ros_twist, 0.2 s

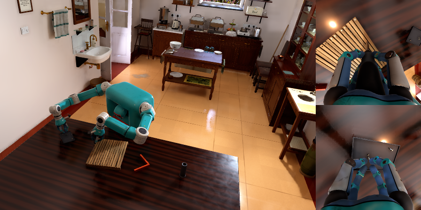R 529 -239 806, -14 26 -96, 74 67 7, 12, tips 0 -12 123, 13 0 123, 0 13 123, -13 0 123. L 484 176 939, 13 -24 -96, 74 -63 26, 22, tips 0 20 123, 19 0 122, 0 -16 121, -15 0 122. Base. Camera 1261 1415 2069, -66 -57 -49, -69 72 8

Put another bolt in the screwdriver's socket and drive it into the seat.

right_twist: {linear: {x: -0.016, y: 0.004, z: 0.003}, angular: {x: -0.36, y: 0.28, z: -1.55}}
right_gripper: {position: 0.012}
right_thumb: {thumb_x: 0.000, thumb_y: 0.000, thumb_z: 0.000}
right_index: {index_x: 0.000, index_y: 0.000, index_z: 0.000}
right_middle: {middle_x: 0.000, middle_y: 0.000, middle_z: 0.000}
right_ring: {ring_x: 0.000, ring_y: 0.000, ring_z: 0.000}
left_twist: {linear: {x: 0.000, y: 0.230, z: 0.016}, angular: {x: 0.25, y: 0.32, z: 0.95}}
left_gripper: {position: 0.007}
left_thumb: {thumb_x: 0.000, thumb_y: 0.000, thumb_z: 0.000}
left_index: {index_x: 0.000, index_y: 0.000, index_z: 0.000}
left_middle: {middle_x: 0.000, middle_y: 0.000, middle_z: 0.000}
left_ring: {ring_x: 0.000, ring_y: 0.000, ring_z: 0.000}
cmd_vel: {linear: {x: 0.000, y: 0.000}, angular: {z: 0.00}}
